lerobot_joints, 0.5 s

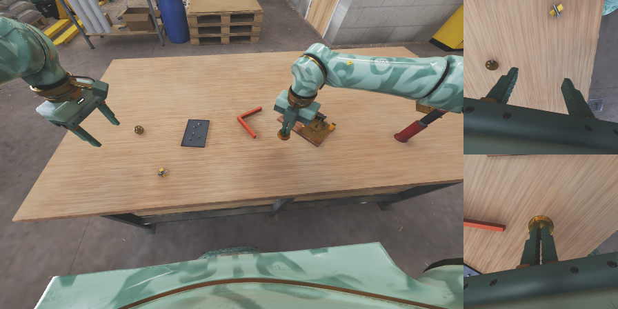R joints 101 46 -97 105 -126 100 70, 511 -222 116, 4 -3 -100, -66 -75 -1, 5. L joints 99 62 -83 107 130 -117 -24, 490 320 182, 0 0 -100, -95 32 0, 70. Torso joints 250. Base. Camera 174 -6 510, 54 -5 -84, -9 -100 0
{"right_j1.pos": 101.1, "right_j2.pos": 46.1, "right_j3.pos": -97.4, "right_j4.pos": 104.8, "right_j5.pos": -125.8, "right_j6.pos": 99.6, "right_j7.pos": 70.0, "right_grip.pos": 5, "left_j1.pos": 99.2, "left_j2.pos": 61.7, "left_j3.pos": -82.8, "left_j4.pos": 106.8, "left_j5.pos": 129.5, "left_j6.pos": -117.0, "left_j7.pos": -24.2, "left_grip.pos": 64, "t1.pos": 249.9, "forward.pos": 0.0, "left.pos": 0.0, "turn_left.pos": 0.0}

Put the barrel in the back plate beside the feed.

{"right_j1.pos": 101.5, "right_j2.pos": 56.3, "right_j3.pos": -95.9, "right_j4.pos": 93.6, "right_j5.pos": -125.1, "right_j6.pos": 99.3, "right_j7.pos": 68.1, "right_grip.pos": 0, "left_j1.pos": 99.2, "left_j2.pos": 61.7, "left_j3.pos": -82.8, "left_j4.pos": 106.8, "left_j5.pos": 129.5, "left_j6.pos": -117.1, "left_j7.pos": -24.1, "left_grip.pos": 64, "t1.pos": 249.9, "forward.pos": 0.0, "left.pos": 0.1, "turn_left.pos": 0.0}
